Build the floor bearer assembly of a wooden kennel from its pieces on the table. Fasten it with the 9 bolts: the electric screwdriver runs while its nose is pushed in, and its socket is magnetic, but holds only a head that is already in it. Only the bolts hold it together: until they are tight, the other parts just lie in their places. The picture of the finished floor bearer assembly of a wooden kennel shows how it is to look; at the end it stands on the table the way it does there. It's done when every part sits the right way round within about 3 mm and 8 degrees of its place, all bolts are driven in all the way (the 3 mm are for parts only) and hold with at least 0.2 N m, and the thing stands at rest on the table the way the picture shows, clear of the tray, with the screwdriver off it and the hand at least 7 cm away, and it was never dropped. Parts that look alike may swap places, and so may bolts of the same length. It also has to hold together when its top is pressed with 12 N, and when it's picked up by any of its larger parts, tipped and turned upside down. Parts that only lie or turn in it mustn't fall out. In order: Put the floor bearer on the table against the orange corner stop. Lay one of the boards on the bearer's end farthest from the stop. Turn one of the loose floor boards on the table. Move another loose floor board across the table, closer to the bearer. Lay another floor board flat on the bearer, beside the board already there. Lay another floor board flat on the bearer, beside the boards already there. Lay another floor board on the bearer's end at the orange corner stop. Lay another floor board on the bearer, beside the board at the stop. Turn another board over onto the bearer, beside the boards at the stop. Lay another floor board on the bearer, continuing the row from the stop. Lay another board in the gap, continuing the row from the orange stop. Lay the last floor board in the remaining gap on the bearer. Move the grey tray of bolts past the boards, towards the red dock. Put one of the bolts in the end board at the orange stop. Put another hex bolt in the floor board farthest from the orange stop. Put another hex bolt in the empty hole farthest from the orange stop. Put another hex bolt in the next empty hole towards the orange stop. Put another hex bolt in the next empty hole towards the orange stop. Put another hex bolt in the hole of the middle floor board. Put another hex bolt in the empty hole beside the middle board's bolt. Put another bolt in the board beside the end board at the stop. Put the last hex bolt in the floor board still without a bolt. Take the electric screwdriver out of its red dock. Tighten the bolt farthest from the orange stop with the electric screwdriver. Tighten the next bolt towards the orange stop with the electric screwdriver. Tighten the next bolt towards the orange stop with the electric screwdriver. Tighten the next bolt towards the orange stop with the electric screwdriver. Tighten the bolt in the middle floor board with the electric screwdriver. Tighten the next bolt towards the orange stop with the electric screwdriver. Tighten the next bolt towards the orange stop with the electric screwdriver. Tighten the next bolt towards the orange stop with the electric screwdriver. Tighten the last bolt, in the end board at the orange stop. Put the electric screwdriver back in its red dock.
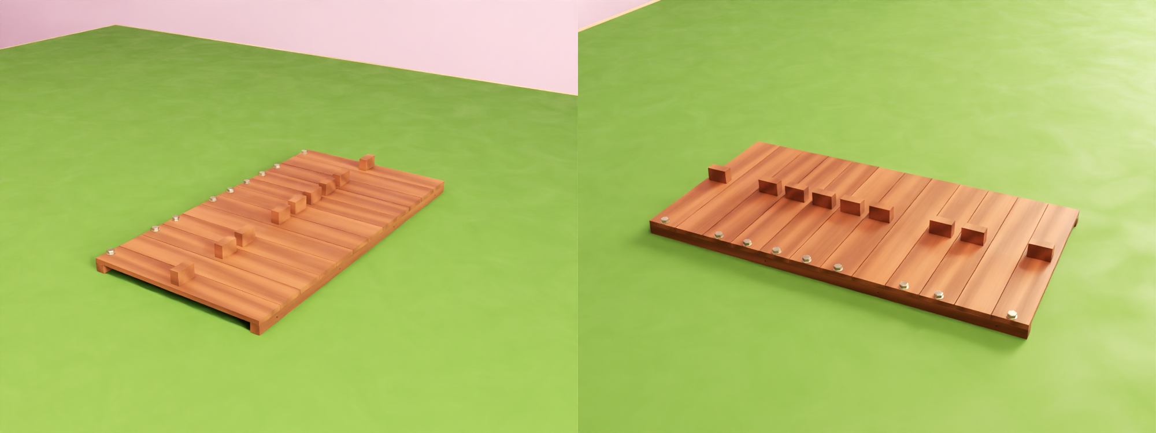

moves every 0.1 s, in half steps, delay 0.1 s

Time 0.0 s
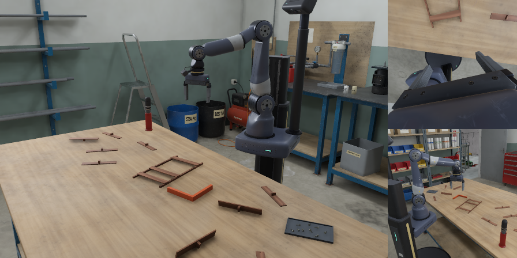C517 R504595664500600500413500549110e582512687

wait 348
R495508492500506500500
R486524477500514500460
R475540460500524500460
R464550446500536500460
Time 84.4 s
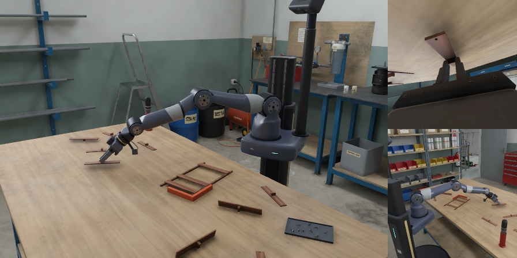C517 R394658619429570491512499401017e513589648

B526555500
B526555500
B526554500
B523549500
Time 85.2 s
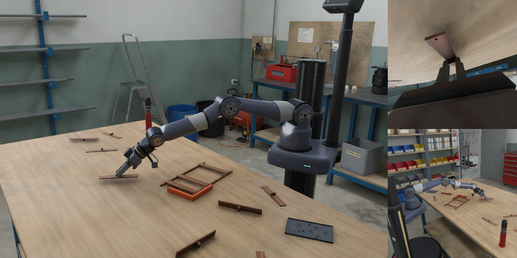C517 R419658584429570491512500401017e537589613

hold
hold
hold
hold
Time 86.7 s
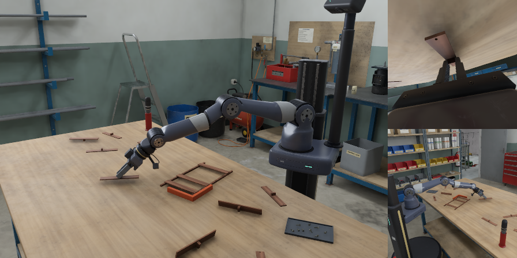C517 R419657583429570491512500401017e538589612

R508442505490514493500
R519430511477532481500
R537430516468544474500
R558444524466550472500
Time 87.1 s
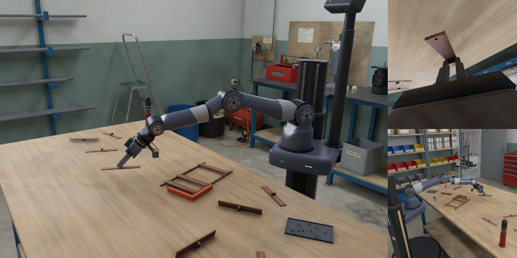C517 R423644585436577494491484402017e540579613

R572460529466554470500
R578476529468556470500
R580488529470558470500
R580498529472558472500
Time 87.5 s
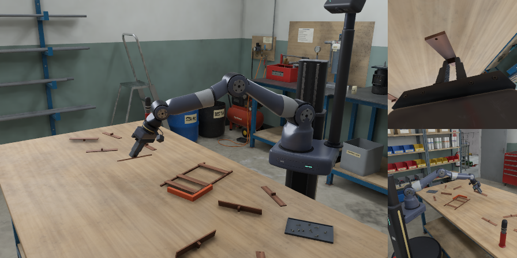C517 R439638591452588497447468421017e546562616

R576504529474560472500
R570504528476562471500
R568504530478562471500
R570506530480562471500
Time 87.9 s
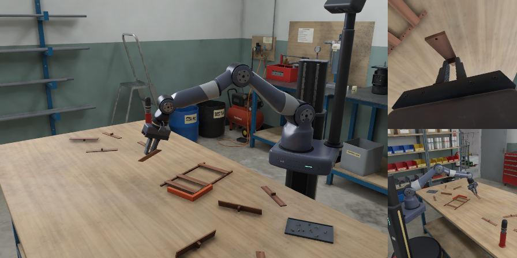C517 R455639597470595498413472461017e550554619

R570504528482562471500
R570504524484562471500
R568502522486562471500
R568502524488564471500
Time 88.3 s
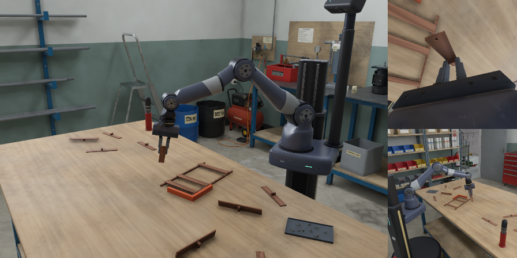C517 R470640602490599495401490508017e552549623

R568502526490564471500
R568500524492562470500
R568498524494562468500
R568498526496564468500
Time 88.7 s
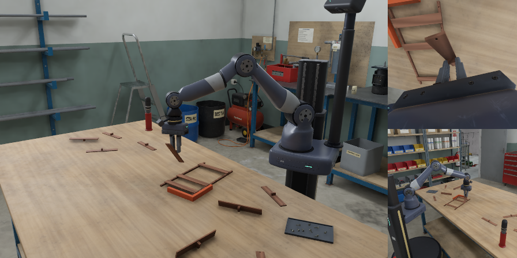C517 R485640607509599490417513554017e554545627

R566496526500562468500
R568496526502560466500
R570494524502560466500
R572494523504560466500
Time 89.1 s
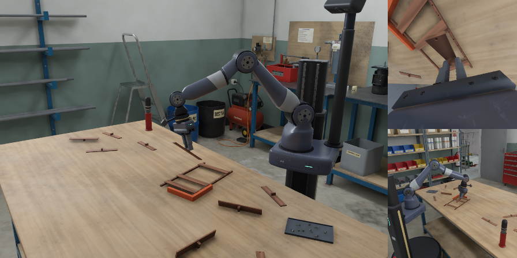C517 R499639613526595482456529585017e557542632

R576496525506560464500
R574496527508558461500
R574498529510558461500
R578502531511556459500
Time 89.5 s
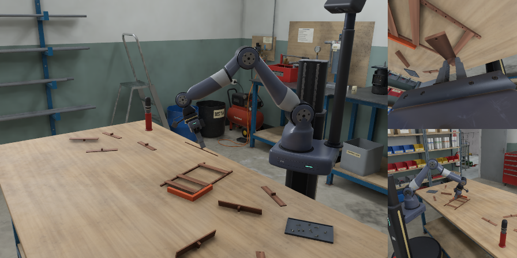C517 R515639618542586471507529596017e559539637

R580516529513554457500
R576534525513554457500
R561548518513548459500
R535558510512540465500
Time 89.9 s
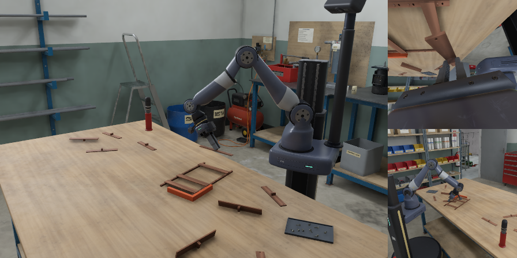C517 R531645624554574460550510586017e557541644

R514556503508528473500
R504542500505512488500
R500524498
hold
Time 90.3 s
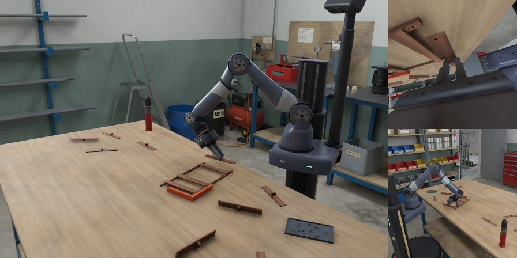C517 R533655624557569456561499579017e551548646

hold
hold
hold
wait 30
R498500496
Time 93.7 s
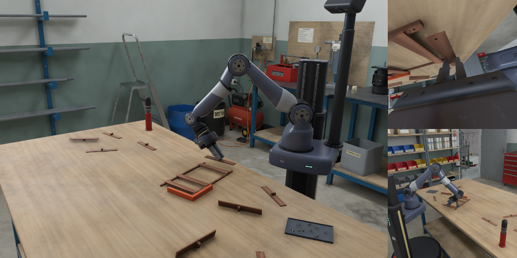C517 R533655624557569456561500579017e551548646

R495502492
R495502490
R495500490
R493500490500500502500
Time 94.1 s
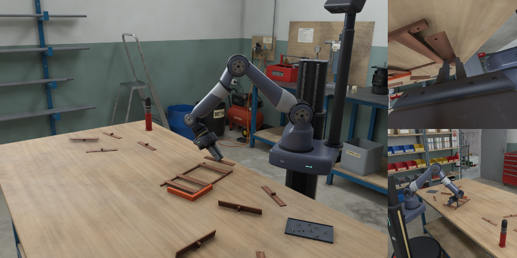C517 R531655622557569456561500579017e551549645

R493502490
R495500492
R495500492
R493500490
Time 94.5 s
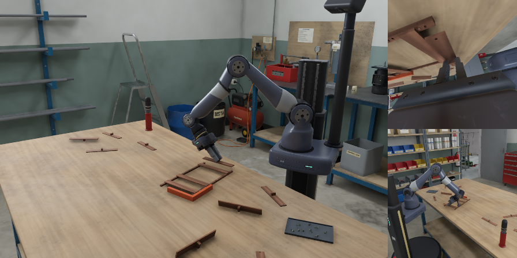C517 R530656620557570456561500579017e550550643

R493502490
R493502492
R498506496
R500508498
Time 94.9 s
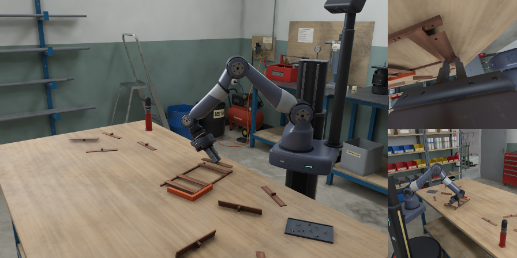C517 R528657619557570456561500579017e549551642

R502508500
R502508502
R502506502
R500504500
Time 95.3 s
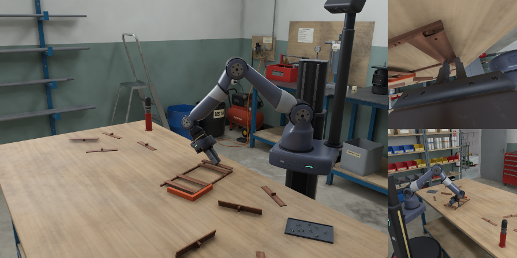C517 R528659619557570456561500579017e548552643

R502504498
hold
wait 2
R502500500
R500502500
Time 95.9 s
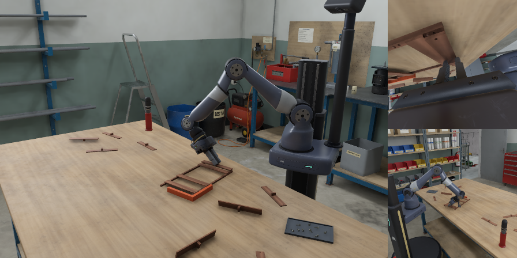C517 R528659619557570456561500579017e548552642

R500502500
R500502498
R500502498
R502502500
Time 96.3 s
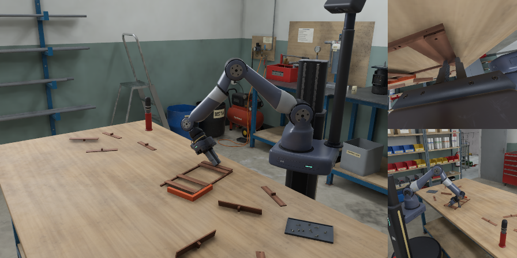C517 R528660618557570456561500579017e548553642

R502502500
hold
hold
R502502500
R500502500
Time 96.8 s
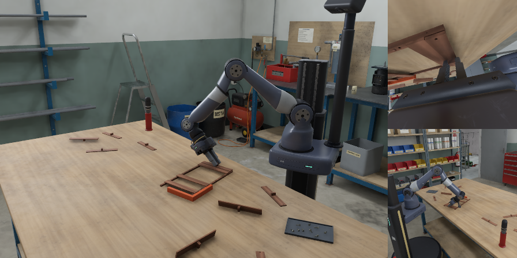C517 R528660618557570456561500579017e547553642

hold
hold
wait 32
R502500500500500500515
R502500500500500500507
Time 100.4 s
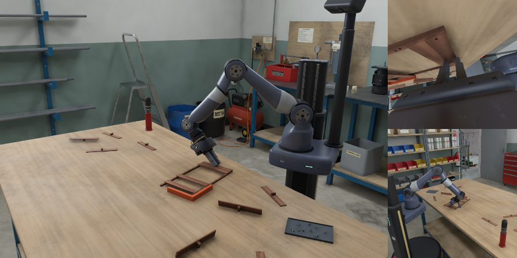C517 R528661618556570456561500579017e547554642

hold
hold
R502498500
R500494498
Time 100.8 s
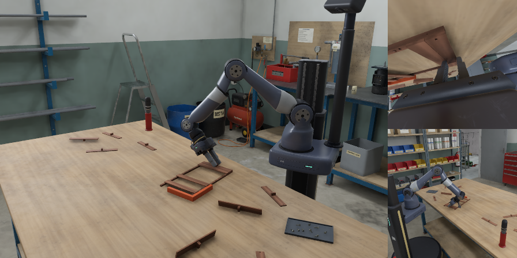C517 R528661618557570456561500579024e547554642

R500488498
R502484500
R504480502
R502476502
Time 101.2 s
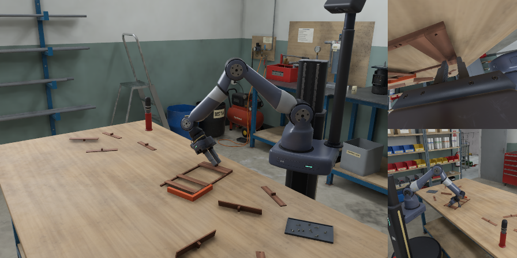C517 R528658618556570456561500579024e549551642

R502478502
R500482500
R500488500
hold
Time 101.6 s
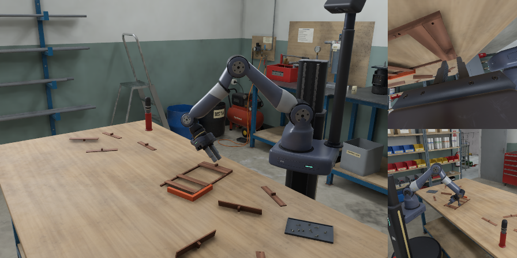C517 R528654618556570456561500579024e550549642

hold
hold
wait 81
R502490496498498502500
R499474488496494504500
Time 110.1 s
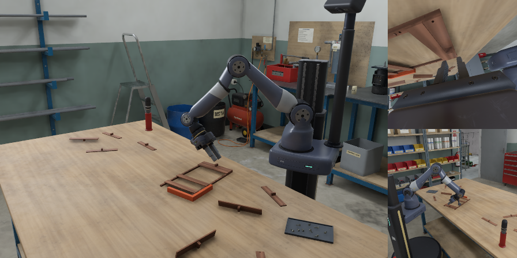C517 R528653618556570456561501579024e551549642

R502466470495480510494
R509470449489462519500
R512480435483448521493
R509488429481442523500
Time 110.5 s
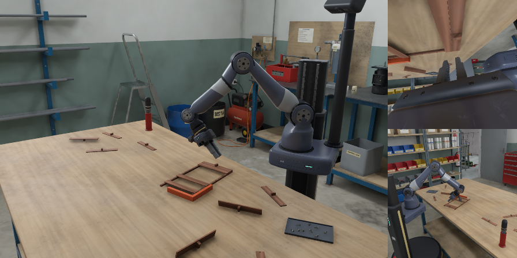C517 R529647608558573465538514592016e554544634

R507496429479440523500
R508500431479440521500
R506500435479440519500
R508500441479440519500
